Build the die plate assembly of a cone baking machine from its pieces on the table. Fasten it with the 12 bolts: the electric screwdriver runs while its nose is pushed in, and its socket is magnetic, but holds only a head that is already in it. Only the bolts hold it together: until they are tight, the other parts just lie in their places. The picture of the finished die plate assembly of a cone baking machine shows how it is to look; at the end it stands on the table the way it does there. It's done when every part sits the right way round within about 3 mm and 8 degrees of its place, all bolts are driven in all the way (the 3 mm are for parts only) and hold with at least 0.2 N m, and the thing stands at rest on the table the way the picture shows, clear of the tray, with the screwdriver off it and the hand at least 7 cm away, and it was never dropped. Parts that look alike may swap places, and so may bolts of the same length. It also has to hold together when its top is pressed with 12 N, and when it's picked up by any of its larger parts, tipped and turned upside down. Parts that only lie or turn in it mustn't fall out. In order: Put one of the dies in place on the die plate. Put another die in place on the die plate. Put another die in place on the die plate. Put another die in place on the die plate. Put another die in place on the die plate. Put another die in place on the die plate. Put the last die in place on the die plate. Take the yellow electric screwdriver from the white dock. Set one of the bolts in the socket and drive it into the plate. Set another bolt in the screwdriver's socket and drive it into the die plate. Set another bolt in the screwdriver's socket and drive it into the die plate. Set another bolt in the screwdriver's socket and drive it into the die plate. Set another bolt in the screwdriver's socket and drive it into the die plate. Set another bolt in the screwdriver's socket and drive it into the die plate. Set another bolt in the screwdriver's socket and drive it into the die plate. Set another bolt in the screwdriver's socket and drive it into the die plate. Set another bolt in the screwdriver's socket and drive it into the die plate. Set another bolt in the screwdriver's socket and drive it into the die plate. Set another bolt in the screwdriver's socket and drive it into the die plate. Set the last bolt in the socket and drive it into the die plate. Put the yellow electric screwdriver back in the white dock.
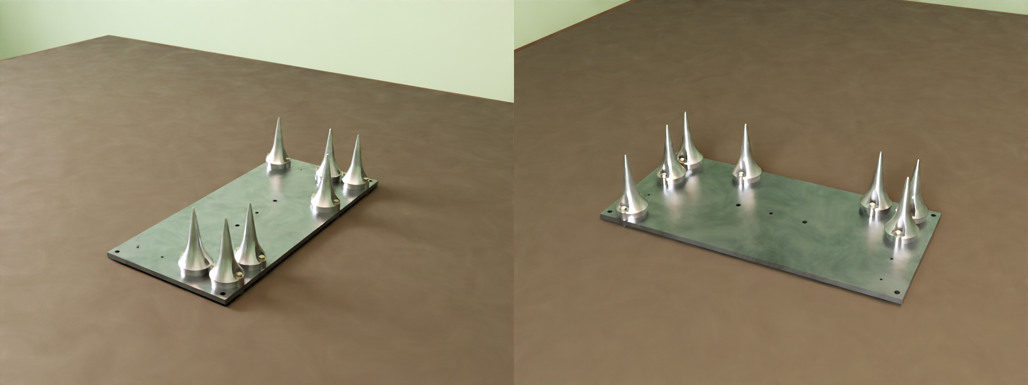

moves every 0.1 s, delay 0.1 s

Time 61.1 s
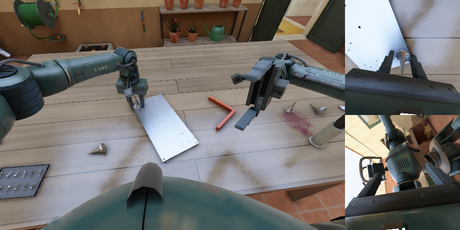C548 R532555303430494429510598482110e617551285 L458619367501600502401500511041e422548304

L500481499
L500475499
L499470499
L500469500
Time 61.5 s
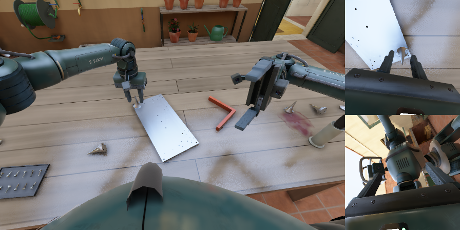C548 R532555303430494429510598482110e617551285 L458611367501600502401500511041e420544304

L500473500
L500481500
L499488501
L499494500
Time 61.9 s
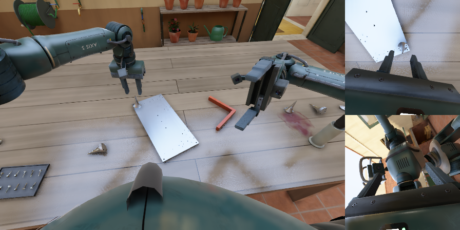C548 R532555303430494429510598482110e617551285 L458600367501600502401500511041e419538304

L500497500
hold
hold
hold
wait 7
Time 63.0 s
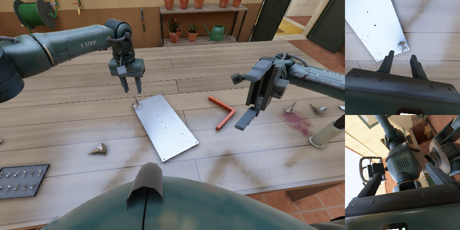C548 R532555303430494429510598482110e617551285 L458599367501600502401500511041e419537304

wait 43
L499500500500500500509
L495500498500498500500
L488500496500495500500
L477499493500491500500
L468498490500487500500
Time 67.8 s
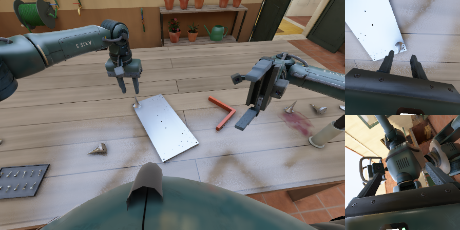C548 R532555303430494429510598482110e617551285 L453599365500600502400500504041e414537302

L459497486500484500500
L453497484500482500500
L450497482499480500500
L450497481499480500500
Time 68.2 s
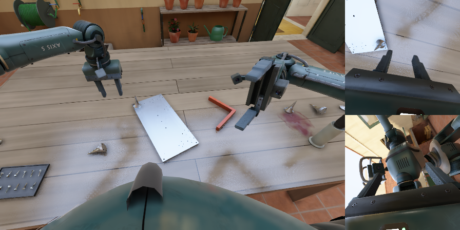C548 R532555303430494429510598482110e617551285 L434598359500600502402500478050e398535294

L451498481499480500500
L450498481500480500500e468495473
L450499480500480500500
L450499480500480500500
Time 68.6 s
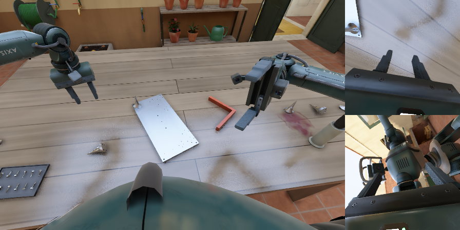C548 R532555303430494429510598482110e617551285 L416598352499600502411500454050e387535286

L451501481499480500500
L451503482499480500500
L450503481499480501500
L449502481500480501500
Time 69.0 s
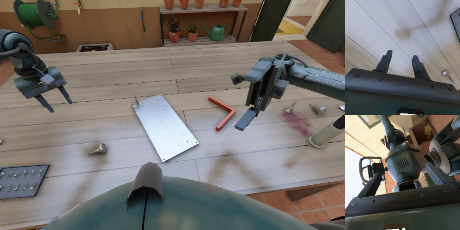C548 R532555303430494429510598482110e617551285 L396598344499600501428500430050e376535274

L449500481500480500500
L449501482500480500500
L449502483500480500500e491499480
Re500501500 L449502483500481500500
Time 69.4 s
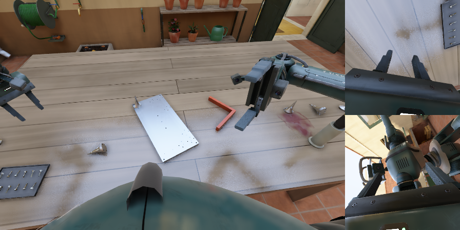C548 R532554303430494429510598482110e617551285 L372598335498600501455500411050e369535261

L450502482500481500500e493502485
L451503482500480501500
L451506482499480501500
L451504484500480500500
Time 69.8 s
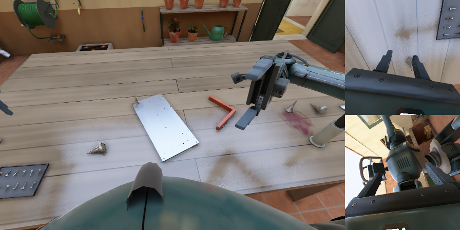C548 R532554303430494429510598482110e617551285 L354599329498600500478500402050e367535256

L456505484500482500500
L463504486500485501500
L474502490500490501500
L483501494500494500500
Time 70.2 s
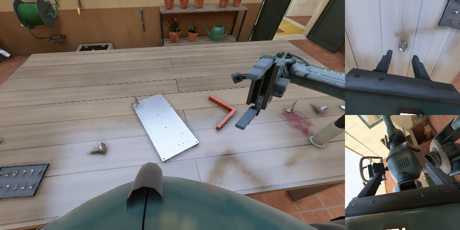C548 R532554303430494429510598482110e617551285 L335601322498600500504500400050e366537255

L492501498500497500500
hold
L500500500
hold
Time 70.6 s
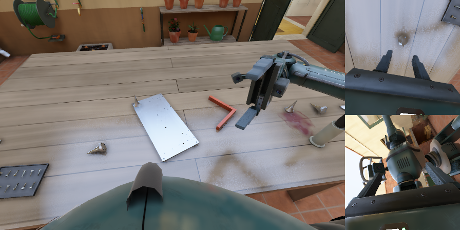C548 R532554303430494429510598482110e617551285 L333601322498600500507500400050e366538255

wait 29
L501504500500499500500
L503508501500497500500
L505516501500495500500
L506522502500493500500
